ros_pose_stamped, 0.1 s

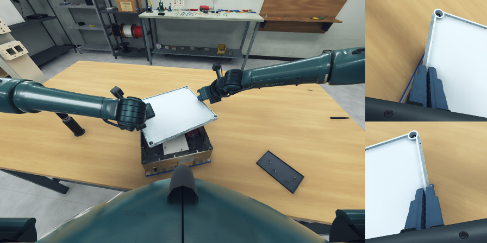R 600 -83 152, 57 37 -74, 47 -88 -8, 2. L 464 174 154, 61 25 -75, 47 -88 9, 2. Base. Head 0 48. Camera 109 1 530, 67 0 -74, 0 -100 0
right_pose: {position: {x: 0.5997, y: -0.0834, z: 0.1523}, orientation: {x: -0.908, y: -0.212, z: -0.341, w: 0.124}}
right_gripper: {position: 0.0024}
left_pose: {position: {x: 0.4643, y: 0.1742, z: 0.1541}, orientation: {x: -0.903, y: -0.240, z: -0.352, w: 0.046}}
left_gripper: {position: 0.0024}
base: {forward: 0.0000, left: 0.0000, turn_left: 0.000}
head: {pan: 0.000, tilt: 0.836}

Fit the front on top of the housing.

right_pose: {position: {x: 0.5994, y: -0.0849, z: 0.1535}, orientation: {x: -0.907, y: -0.210, z: -0.343, w: 0.125}}
right_gripper: {position: 0.0000}
left_pose: {position: {x: 0.4634, y: 0.1739, z: 0.1554}, orientation: {x: -0.903, y: -0.241, z: -0.353, w: 0.046}}
left_gripper: {position: 0.0003}
base: {forward: -0.0036, left: -0.0157, turn_left: 0.036}
